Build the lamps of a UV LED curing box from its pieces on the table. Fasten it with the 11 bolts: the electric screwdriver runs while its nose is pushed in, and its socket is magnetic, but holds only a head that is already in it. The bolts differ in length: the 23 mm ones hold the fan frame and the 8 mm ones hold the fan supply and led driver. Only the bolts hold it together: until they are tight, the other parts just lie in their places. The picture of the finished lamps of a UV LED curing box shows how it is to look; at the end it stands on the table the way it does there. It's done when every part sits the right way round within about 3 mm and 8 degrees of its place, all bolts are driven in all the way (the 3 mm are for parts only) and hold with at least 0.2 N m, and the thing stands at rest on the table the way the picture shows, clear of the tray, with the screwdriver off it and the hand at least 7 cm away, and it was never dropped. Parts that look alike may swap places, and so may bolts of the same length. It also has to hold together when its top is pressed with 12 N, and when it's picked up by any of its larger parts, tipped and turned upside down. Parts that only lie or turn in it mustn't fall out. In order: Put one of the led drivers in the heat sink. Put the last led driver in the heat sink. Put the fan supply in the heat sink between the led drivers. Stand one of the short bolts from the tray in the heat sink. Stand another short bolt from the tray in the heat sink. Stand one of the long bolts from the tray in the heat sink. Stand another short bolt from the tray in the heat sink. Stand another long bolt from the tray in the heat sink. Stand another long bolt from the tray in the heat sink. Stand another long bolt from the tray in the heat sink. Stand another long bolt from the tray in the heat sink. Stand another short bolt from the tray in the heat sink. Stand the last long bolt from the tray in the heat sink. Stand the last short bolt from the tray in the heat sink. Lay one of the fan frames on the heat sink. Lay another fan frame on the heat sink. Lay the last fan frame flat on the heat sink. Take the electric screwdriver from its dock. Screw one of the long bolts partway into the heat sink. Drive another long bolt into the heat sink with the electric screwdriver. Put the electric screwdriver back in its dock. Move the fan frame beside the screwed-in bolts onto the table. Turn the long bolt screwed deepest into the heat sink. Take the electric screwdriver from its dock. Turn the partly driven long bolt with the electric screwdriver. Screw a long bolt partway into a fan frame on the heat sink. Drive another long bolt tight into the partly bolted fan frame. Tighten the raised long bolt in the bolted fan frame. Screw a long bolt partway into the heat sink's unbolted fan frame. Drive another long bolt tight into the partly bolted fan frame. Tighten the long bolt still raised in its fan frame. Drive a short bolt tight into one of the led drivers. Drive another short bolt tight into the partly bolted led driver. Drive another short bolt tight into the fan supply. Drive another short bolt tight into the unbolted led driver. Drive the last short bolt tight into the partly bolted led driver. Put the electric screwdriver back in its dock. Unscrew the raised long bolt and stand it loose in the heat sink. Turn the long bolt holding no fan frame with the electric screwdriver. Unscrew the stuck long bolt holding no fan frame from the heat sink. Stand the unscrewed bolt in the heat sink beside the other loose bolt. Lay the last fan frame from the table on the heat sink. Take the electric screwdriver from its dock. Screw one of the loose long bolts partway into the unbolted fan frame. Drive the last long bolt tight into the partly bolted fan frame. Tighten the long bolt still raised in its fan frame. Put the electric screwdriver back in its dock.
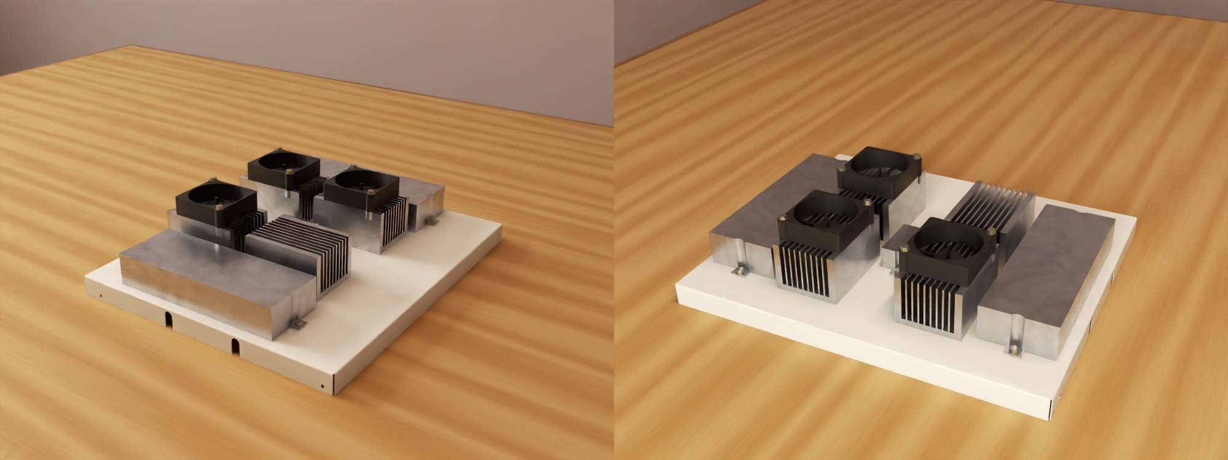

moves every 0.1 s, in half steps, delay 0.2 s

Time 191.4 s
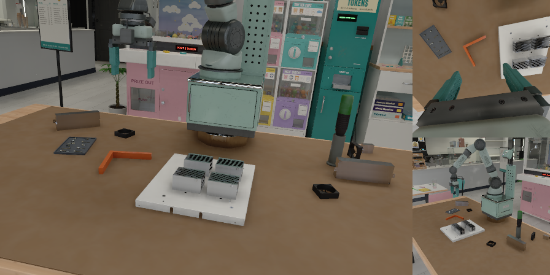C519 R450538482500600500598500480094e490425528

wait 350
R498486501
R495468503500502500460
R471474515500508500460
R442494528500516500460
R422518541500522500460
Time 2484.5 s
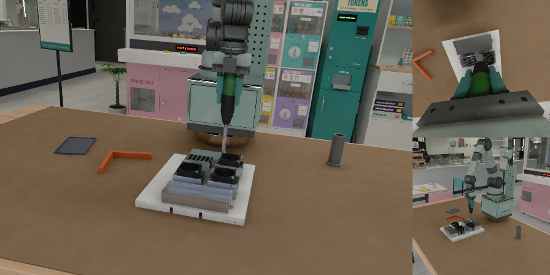C519 R517550471500600500598500479037e513425518

hold
hold
hold
hold
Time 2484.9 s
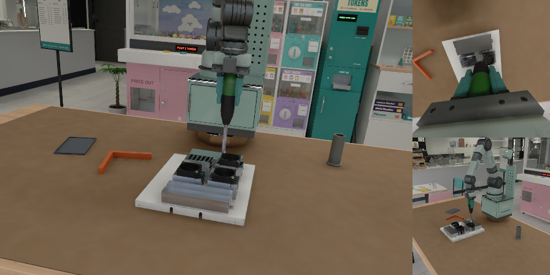C519 R517550471500600500598500479037e513425518

R501506502
hold
hold
hold
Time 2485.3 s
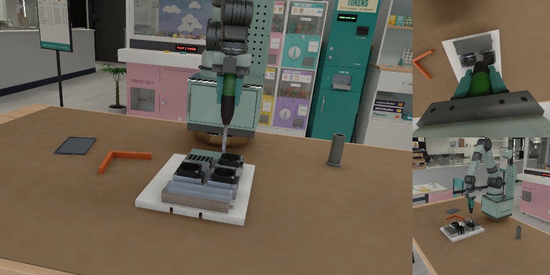C519 R517550471500600500598500480037e513425518

hold
Re508502494
hold
hold
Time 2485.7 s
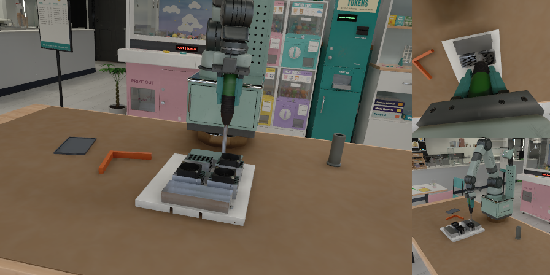C519 R517550471500600500598500479037e513425518

hold
hold
hold
hold
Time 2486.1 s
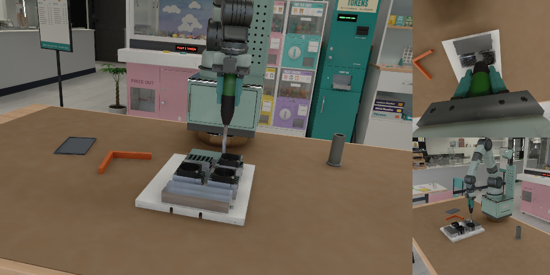C519 R517550471500600500598500479037e514425518

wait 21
R498490501
R501470502
R521454498500492500500
R548444492498484501500
R577450489500476500500
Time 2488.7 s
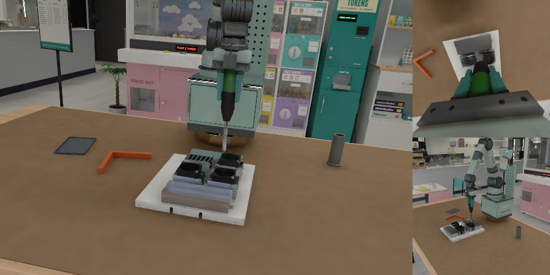C519 R518545471500600500598500481037e514424523

R596460488500470500500
R608468494500466500500
R610472502500466500500
R610476509500468500500
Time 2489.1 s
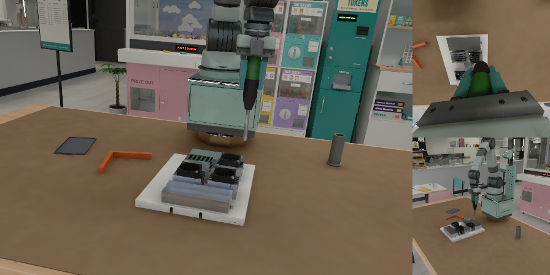C519 R536537469500600500600500501037e519423526

R612480515500466500500
R608484523500468500500
R607486529501468497500
R606486534501468497500
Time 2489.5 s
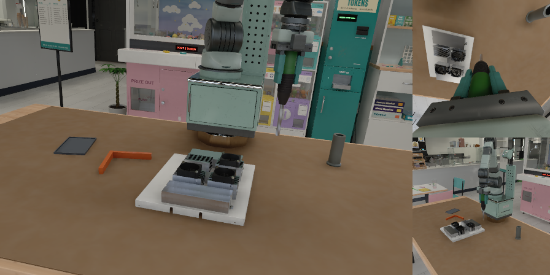C519 R559533472499600500597501524037e525423525

R603488541500470500500
R602488549500470500500
R598490554500468500500
R591492559500470500500
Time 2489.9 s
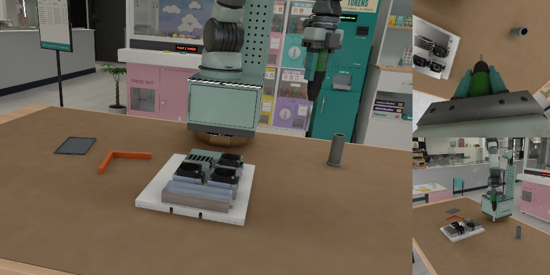C519 R581531480500600500589500545037e531425525

R592496568500470500500
R587498571501470497500
R583502572502472499500
R572506570500474500500
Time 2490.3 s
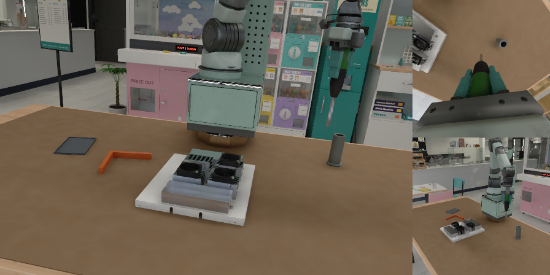C519 R599530494500600500577500564037e539427525

R558512564500478500500
R541518549501484497500
R525522534500488500500
R510518515500494500500
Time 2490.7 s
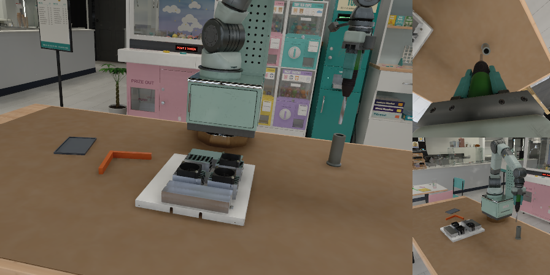C519 R612533507500600500566500575037e546429525

R503510505
R500506500
R500504500
R500504500
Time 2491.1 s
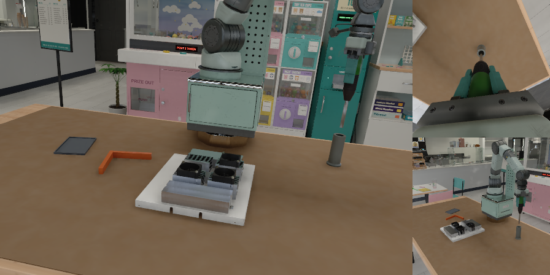C519 R613536509500600500564500577037e548430524

R500502500
hold
R500500500
hold
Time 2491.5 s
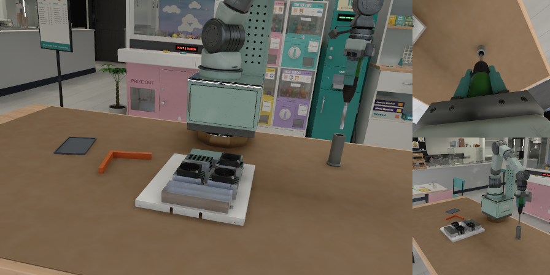C519 R613537509500600500564500577037e549431524

hold
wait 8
R498506501
R498522501
R498538501
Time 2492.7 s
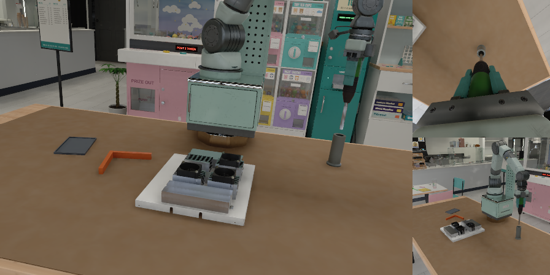C519 R613537509500600500564500577037e549431524

R501550502
R501556502
R498556501
R498554501
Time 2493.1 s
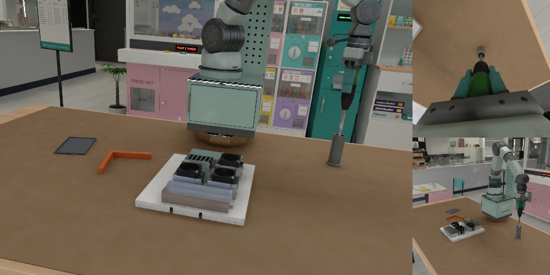C519 R613546509500600500564500577037e554434521

R501554502
R501550502
R500540500
R501526497
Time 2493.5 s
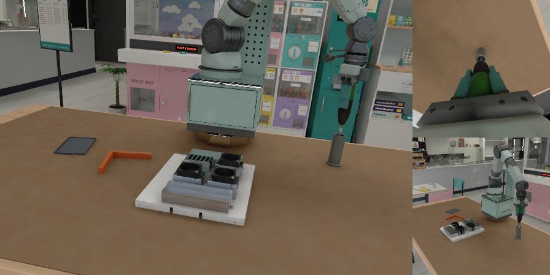C519 R613558509500600500564500577037e560440518

R502512499
hold
hold
hold
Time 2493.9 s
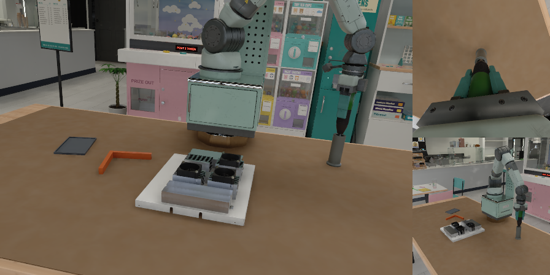C519 R613563509500600500564500577037e562442517

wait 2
R500498500
R500502500
R500506500
R500508500
R500506500
